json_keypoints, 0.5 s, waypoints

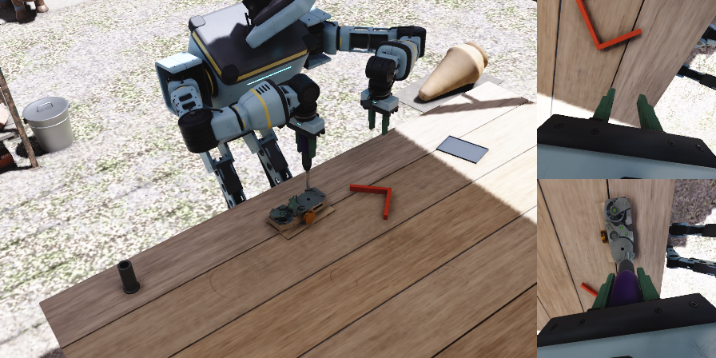R 456 -71 213, 0 -1 -100, -99 -17 0, 36. L 472 199 182, 0 0 -100, -99 -16 0, 39. Base. Camera 1669 -934 1288, -68 40 -62, 56 82 -8
{"right": {"points": [456.0, -70.2, 333.2, 483.5, -66.5, 213.1, 427.9, -76.0, 213.3]}, "left": {"points": [472.4, 198.8, 302.1, 442.8, 194.0, 182.2, 501.2, 203.4, 182.0]}, "base": [0.0, 0.0, 0.000]}

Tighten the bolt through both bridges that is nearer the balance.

{"right": {"points": [501.7, -140.3, 331.8, 524.4, -137.3, 211.7, 478.5, -145.2, 211.9]}, "left": {"points": [472.6, 198.2, 301.7, 442.9, 193.5, 181.9, 501.4, 202.9, 181.6]}, "base": [0.1, 0.0, 0.000]}
